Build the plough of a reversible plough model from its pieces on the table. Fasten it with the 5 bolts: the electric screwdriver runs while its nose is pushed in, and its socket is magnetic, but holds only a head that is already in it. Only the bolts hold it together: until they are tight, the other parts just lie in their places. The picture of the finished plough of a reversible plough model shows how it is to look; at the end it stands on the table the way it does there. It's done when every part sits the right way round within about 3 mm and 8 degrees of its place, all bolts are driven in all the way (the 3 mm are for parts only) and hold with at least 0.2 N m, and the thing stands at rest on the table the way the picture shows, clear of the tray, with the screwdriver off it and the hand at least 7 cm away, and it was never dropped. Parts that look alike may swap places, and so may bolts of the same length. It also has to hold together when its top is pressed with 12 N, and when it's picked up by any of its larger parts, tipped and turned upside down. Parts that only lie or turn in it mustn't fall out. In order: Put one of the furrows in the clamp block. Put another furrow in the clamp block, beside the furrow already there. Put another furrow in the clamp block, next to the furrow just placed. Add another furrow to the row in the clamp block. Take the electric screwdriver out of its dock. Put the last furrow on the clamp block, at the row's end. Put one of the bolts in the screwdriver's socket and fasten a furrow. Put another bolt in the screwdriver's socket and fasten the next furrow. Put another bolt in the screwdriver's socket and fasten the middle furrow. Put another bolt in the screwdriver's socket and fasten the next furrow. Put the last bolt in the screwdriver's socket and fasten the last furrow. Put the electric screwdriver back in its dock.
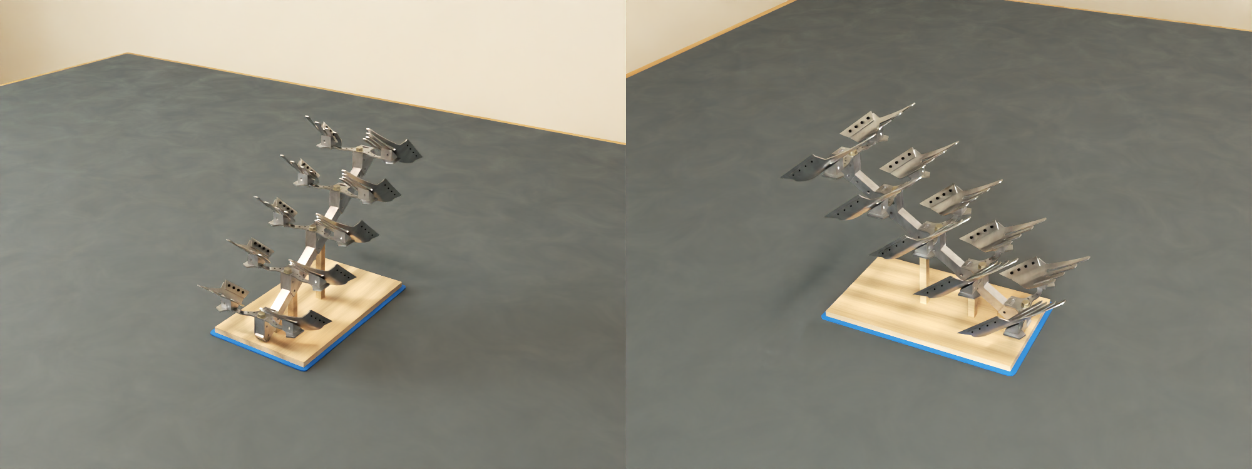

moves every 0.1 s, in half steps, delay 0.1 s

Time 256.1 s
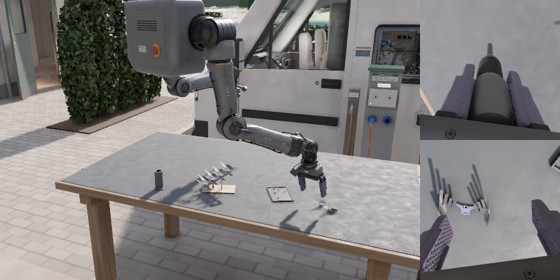C518 R610690633521597509439506579094e517603602 L526636786499600500425499433038e458588726

R557518479511540499500
R539518488506526499500
R527516495504516498500
R512512501
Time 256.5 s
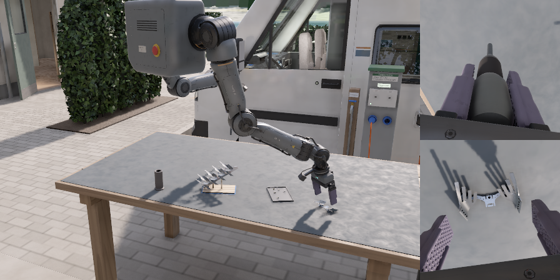C518 R622695629524597509464500593094e529601608 L526636786499600500425499433038e458588726

R505508502
hold
hold
R501500502
hold
